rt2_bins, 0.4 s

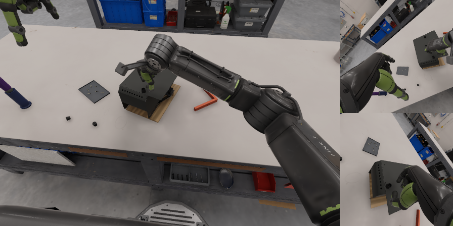R 525 144 185, 3 1 -100, 81 58 3, 15, tips 17 26 106, 18 67 108, 6 44 74, -10 40 66, -21 39 59. L 416 323 440, 0 0 -100, -100 0 0, 72, tips 15 12 123, 15 -105 124, 6 -44 75, -10 -40 66, -21 -39 60. Base. Head 6 53. Camera 96 10 596, 60 6 -80, 11 -99 0

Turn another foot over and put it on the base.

0 128 126 128 129 128 128 215 128 128 128 128 128 128 128 128 128 128 128 128 128 128 128 128 126 128 128 128 128 65 128 128 128 128 128 128 128 128 128 128 128 128 128 128 128 136 162 128 128 128
